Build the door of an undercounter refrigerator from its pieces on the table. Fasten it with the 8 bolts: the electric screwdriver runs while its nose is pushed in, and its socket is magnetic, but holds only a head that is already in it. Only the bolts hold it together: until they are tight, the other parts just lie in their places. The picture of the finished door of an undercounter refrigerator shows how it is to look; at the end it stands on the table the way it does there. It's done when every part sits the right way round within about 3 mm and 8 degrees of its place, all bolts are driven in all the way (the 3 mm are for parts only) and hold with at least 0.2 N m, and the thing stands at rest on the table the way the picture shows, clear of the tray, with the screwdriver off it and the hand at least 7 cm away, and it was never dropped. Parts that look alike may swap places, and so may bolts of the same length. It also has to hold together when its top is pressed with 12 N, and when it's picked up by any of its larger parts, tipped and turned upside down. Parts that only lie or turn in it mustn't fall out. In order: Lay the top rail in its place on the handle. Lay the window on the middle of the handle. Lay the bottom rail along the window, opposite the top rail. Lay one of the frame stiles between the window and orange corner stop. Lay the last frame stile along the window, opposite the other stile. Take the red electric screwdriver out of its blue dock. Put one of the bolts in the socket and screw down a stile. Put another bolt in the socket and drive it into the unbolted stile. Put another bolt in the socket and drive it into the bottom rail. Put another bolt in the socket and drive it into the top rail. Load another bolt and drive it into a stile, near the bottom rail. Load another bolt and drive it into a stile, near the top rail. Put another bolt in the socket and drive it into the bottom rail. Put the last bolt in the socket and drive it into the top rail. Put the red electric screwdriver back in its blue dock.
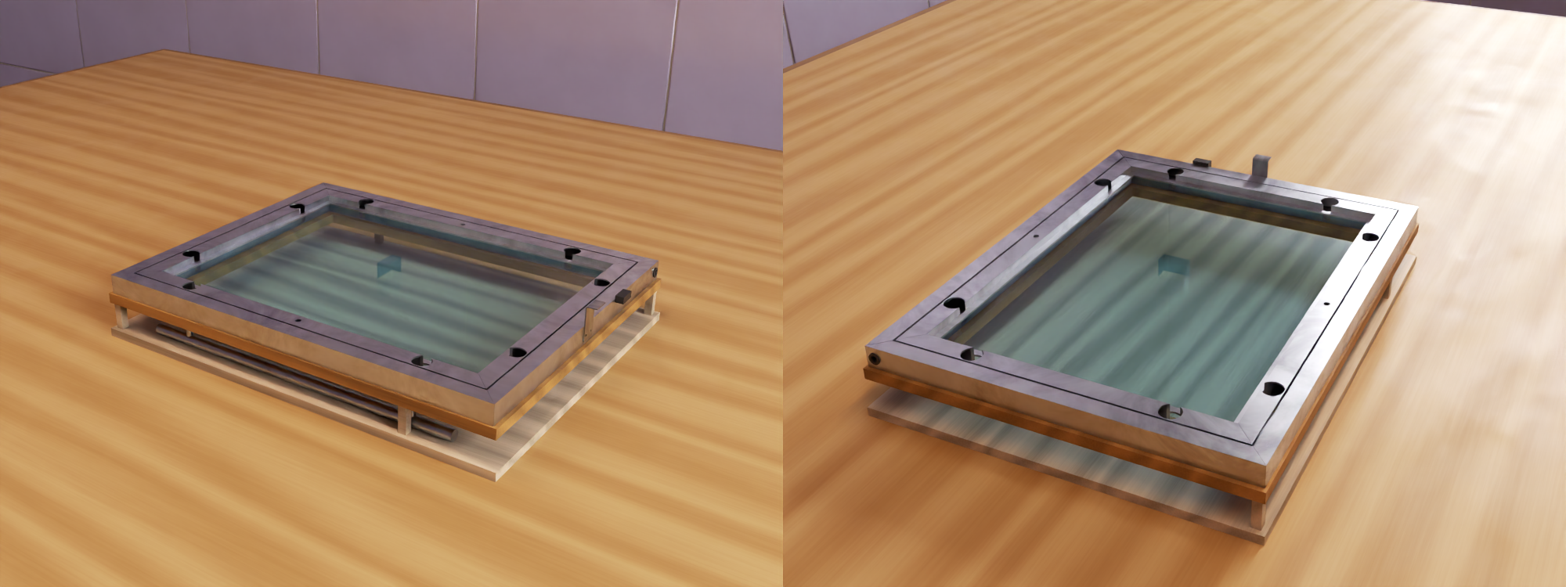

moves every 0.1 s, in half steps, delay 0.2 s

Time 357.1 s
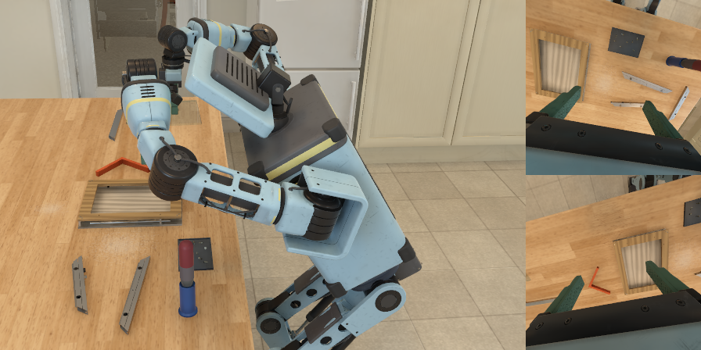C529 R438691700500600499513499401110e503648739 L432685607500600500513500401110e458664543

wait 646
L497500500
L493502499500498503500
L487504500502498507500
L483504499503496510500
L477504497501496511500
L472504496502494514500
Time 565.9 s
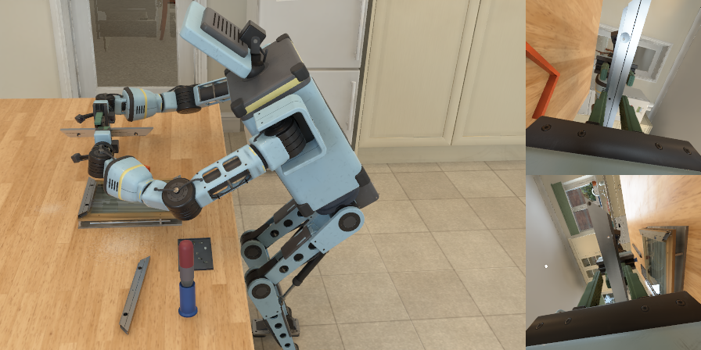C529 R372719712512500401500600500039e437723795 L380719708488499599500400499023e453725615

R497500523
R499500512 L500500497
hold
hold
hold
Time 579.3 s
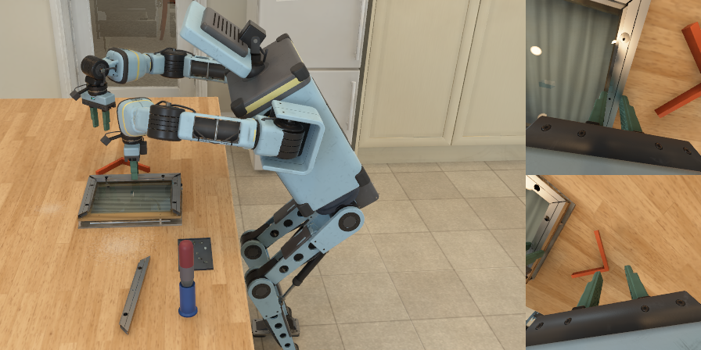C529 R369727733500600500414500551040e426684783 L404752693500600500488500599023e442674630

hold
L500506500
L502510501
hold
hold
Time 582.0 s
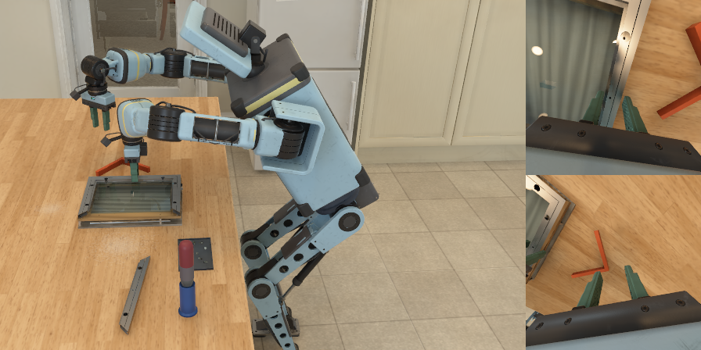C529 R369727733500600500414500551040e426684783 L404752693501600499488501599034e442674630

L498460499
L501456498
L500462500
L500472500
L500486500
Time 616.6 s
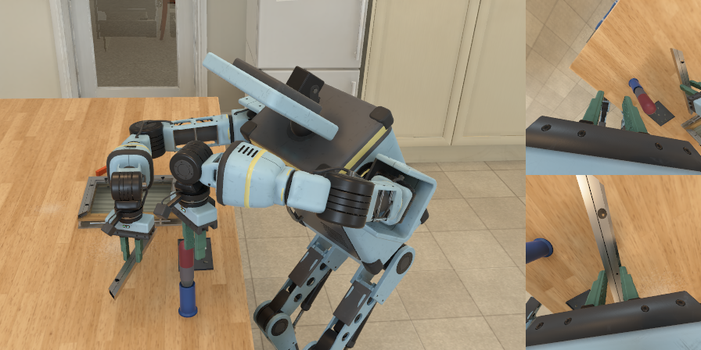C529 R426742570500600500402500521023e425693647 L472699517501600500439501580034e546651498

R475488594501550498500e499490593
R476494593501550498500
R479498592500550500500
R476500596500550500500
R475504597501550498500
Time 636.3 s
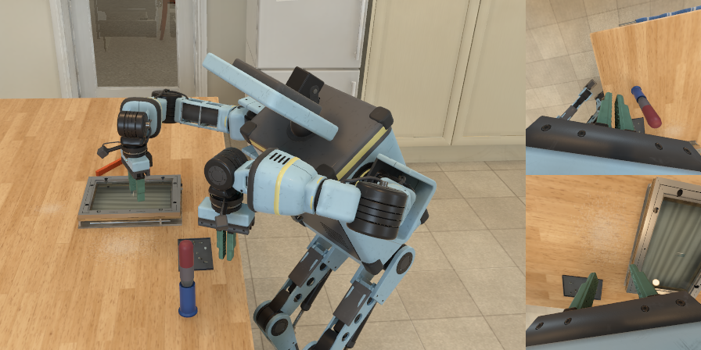C529 R421726620499600499448500585060e431689695 L491704520500600500402500521007e562653490

R547454420501450498500e486440421 L559544508503432500500e546520483
R550456420500448500500e491444417 L549538508502442501500
R551460421500448500500e497450416 L542536505501454498500
R548460418500448500500e503448414 L526520502500468500500e522508497
R548466416500446500500e512448413 L518516504500480500500
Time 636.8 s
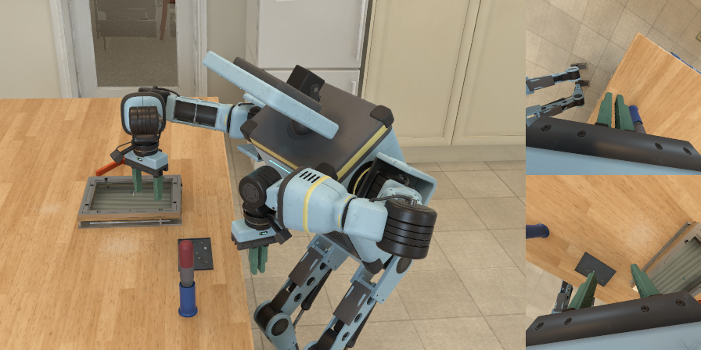C529 R434713598499600500414499551060e425678673 L508715523500600500410500457007e575658485

R548470413500446500500
R548468413500446500500e520470406 L503498500500498500500
R548478413500446500500
R546482412500446500500e533468412
R548488413500446500500
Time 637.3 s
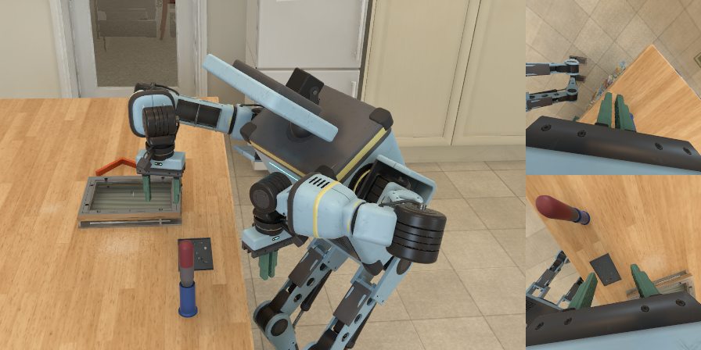C529 R447703575499600500400499502060e428666648 L512718524500600500418500442007e578659484

R549490414498446499500e541484415
R545500423498452499500
R535506436500460500500
R527512452500470500500
R519514466498478499500
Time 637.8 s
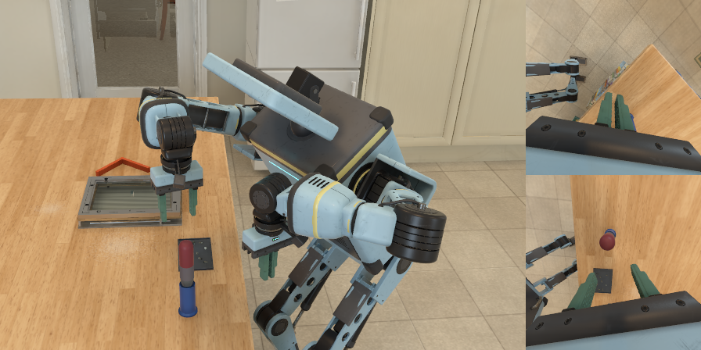C529 R460700552500600500411500454060e438661624 L512719523500600500418500442007e578659484

R509512482498488499500
R502512494
hold
hold
R500500500
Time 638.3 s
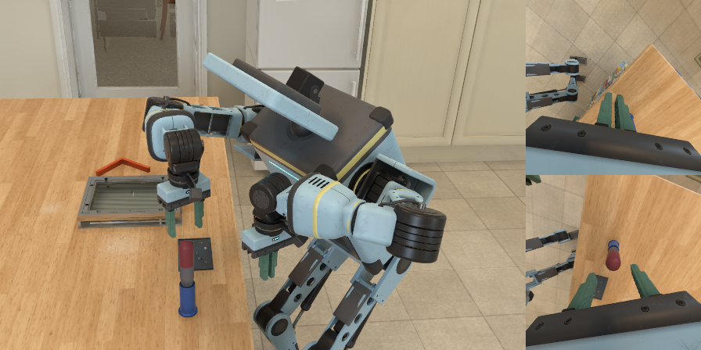C529 R465703544500600500421500439060e442664616 L512718524500600500418500442007e578659484

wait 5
R500502500
R500508500
R501518498
R501532498499498502500
R500546500
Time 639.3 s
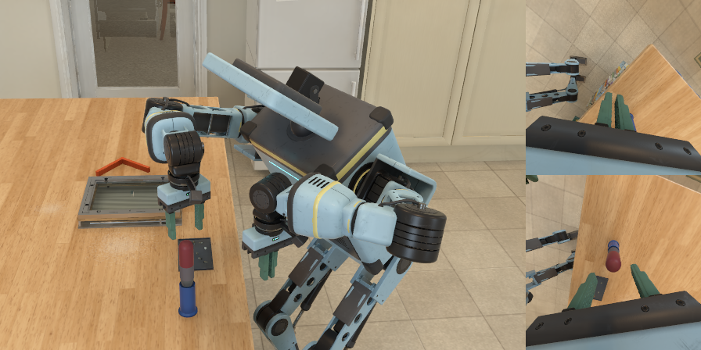C529 R465705544500600500421500439060e442664616 L512718524500600500418500442007e578659484

R502560501
R503568500
R501568498
R500560500
R500548500
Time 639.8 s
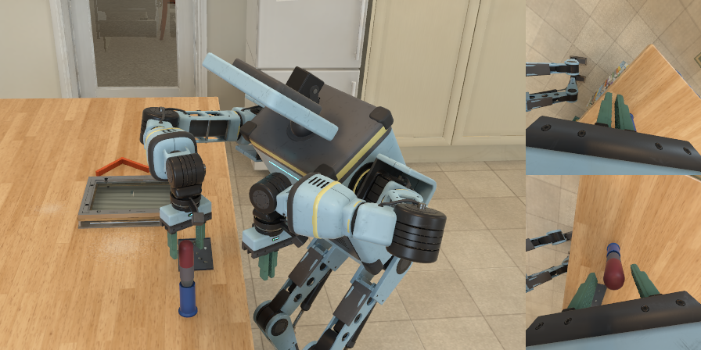C529 R465720544499600500421499439060e440671616 L512718524500600500418500442007e578659484

R500534500
R500522500
R500512500
hold
hold
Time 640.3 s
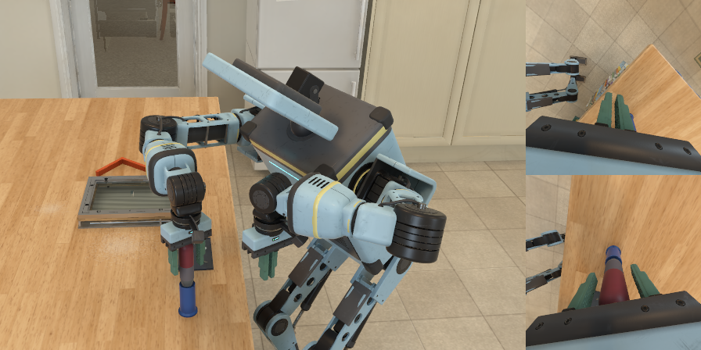C529 R465730544499600500421499439060e438677616 L512718524500600500418500442007e578659484

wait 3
R500500500500500500460
R500500500500500500460
R500500500500500500460
R500500500500500500460
R500500500500500500490
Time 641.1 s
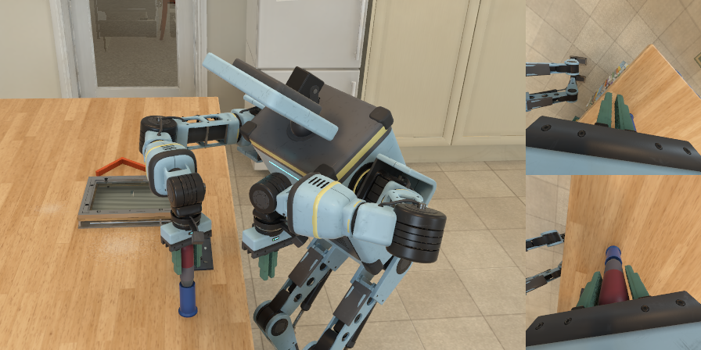C529 R465730544499600500421499439035e438678616 L512718524500600500418500442007e578659484

R500500500500500500490
R500500500500500500490
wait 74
R500496500
R499492502
R499482502
R500470500
R500454500
R500444500e507464501
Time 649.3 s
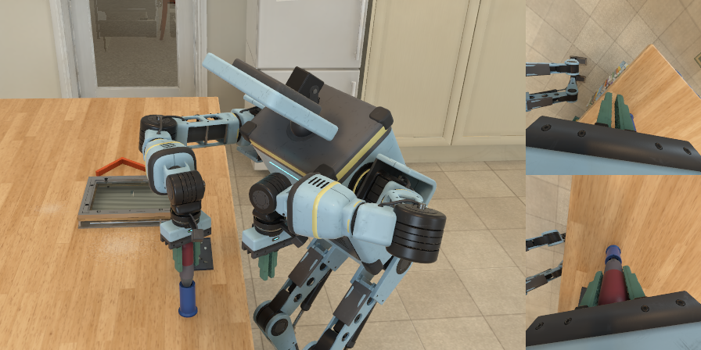C529 R465728544500600500421499439034e438677616 L512718523500600500418500442007e578659484

R500438500
R500434500
R499430502
R496434505
R490438510500496500500
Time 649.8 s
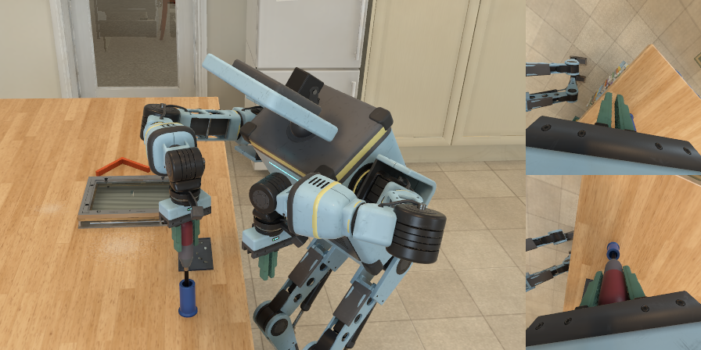C529 R465712544500600500421499438034e440669617 L512718523500600500418500442007e578660484

R482442519500492500500
R471450534500486500500e490472533
R460458545500482500500e485464549
R449468556500478500500
R442474564500474500500
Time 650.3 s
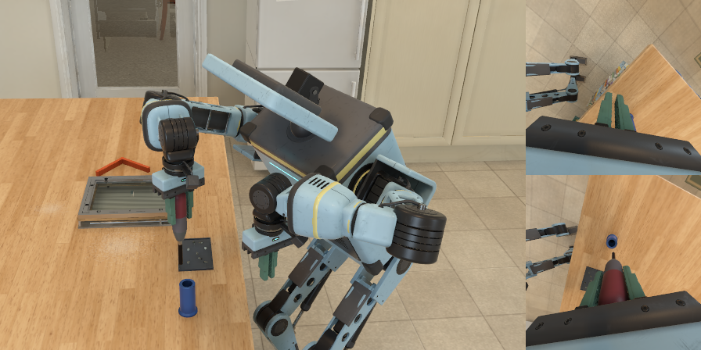C529 R460697550500600500426499432034e440661621 L512719523500600500418500442007e578660484

R440482570500470500500e469500569
R439486572502470501500e474492576
R442488571502472501500e481488576 L502500501
R444492568501474498500
R451494556501478498500
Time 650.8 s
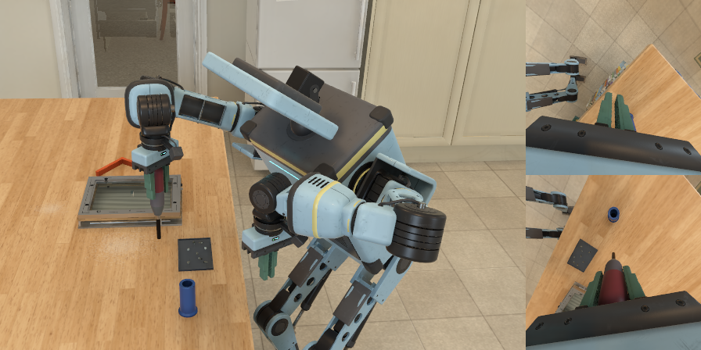C529 R444692568499600499446499416034e433658640 L512718524500600500418500442007e578659484

R458494544502482501500
R474496530502488501500e497502530
R485498519500492500500
R494498508
hold
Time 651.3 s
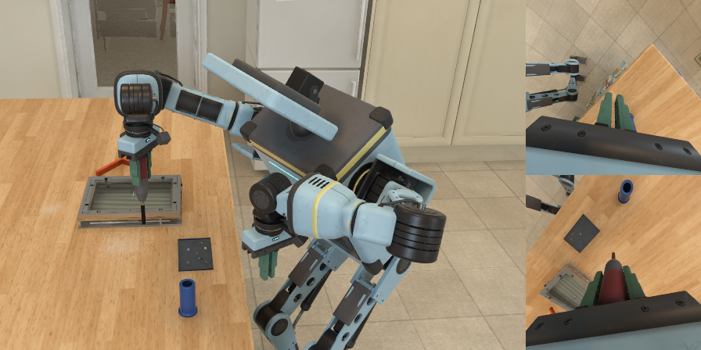C529 R433691581500600500461500408034e429659654 L512719524500600500418500442007e578659484

R500498500
hold
hold
B499497495
B496491484
B492483469
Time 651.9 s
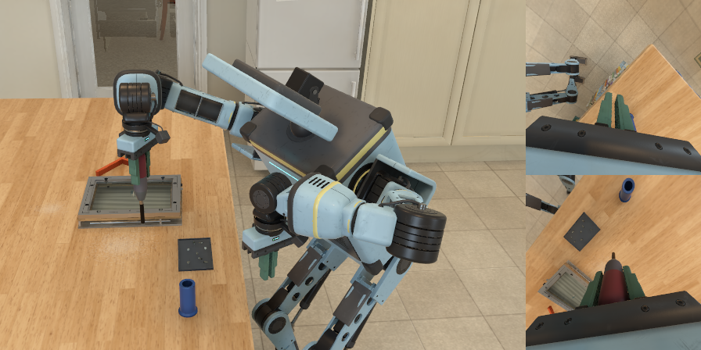C529 R433691581500600500462500407034e429660655 L512718524500600500418500442007e578660484

B488476457
B486471450
B486470448
B487472450
B488476457
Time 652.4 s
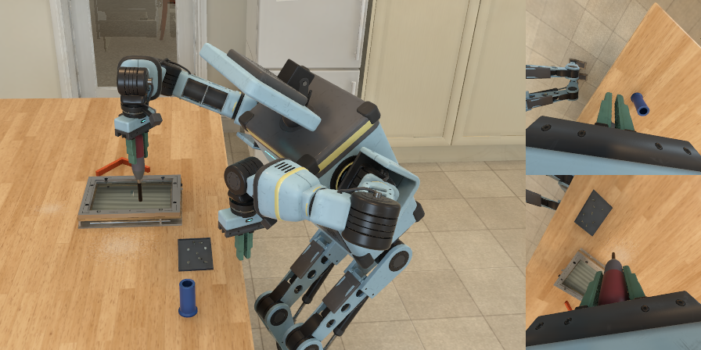C529 R426691613500600500449499414034e432660682 L496718544500600500411500455007e559660494

B491482468
B495490482
hold
hold
hold
